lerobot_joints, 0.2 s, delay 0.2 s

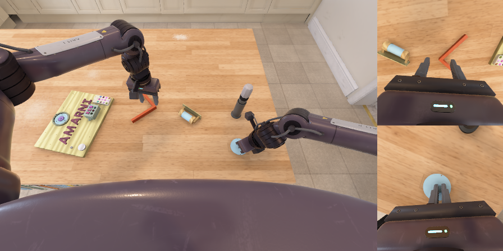R joints 54 67 -93 116 -45 -30 97, 381 -225 23, 23 13 -97, 45 -89 -1, 7. L joints 82 30 -96 76 -78 -5 124, 543 164 111, 0 0 -100, 21 98 0, 52. Torso joints 759. Base. Head 0 62. Camera 121 -1 690, 47 0 -89, 0 -100 0
{"right_j1.pos": 54.0, "right_j2.pos": 66.8, "right_j3.pos": -92.8, "right_j4.pos": 116.0, "right_j5.pos": -44.6, "right_j6.pos": -30.4, "right_j7.pos": 97.2, "right_grip.pos": 6, "left_j1.pos": 81.6, "left_j2.pos": 29.8, "left_j3.pos": -96.4, "left_j4.pos": 75.6, "left_j5.pos": -77.7, "left_j6.pos": -4.7, "left_j7.pos": 123.7, "left_grip.pos": 47, "t1.pos": 758.7, "forward.pos": 0.0, "left.pos": 0.0, "turn_left.pos": 0.0, "pan.pos": -0.1, "tilt.pos": 62.0}

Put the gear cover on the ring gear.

{"right_j1.pos": 59.7, "right_j2.pos": 69.0, "right_j3.pos": -93.3, "right_j4.pos": 120.6, "right_j5.pos": -50.4, "right_j6.pos": -28.9, "right_j7.pos": 102.3, "right_grip.pos": 0, "left_j1.pos": 81.8, "left_j2.pos": 29.9, "left_j3.pos": -96.3, "left_j4.pos": 75.8, "left_j5.pos": -78.0, "left_j6.pos": -4.6, "left_j7.pos": 123.8, "left_grip.pos": 48, "t1.pos": 756.5, "forward.pos": 0.0, "left.pos": 0.0, "turn_left.pos": 0.0, "pan.pos": 0.0, "tilt.pos": 61.9}
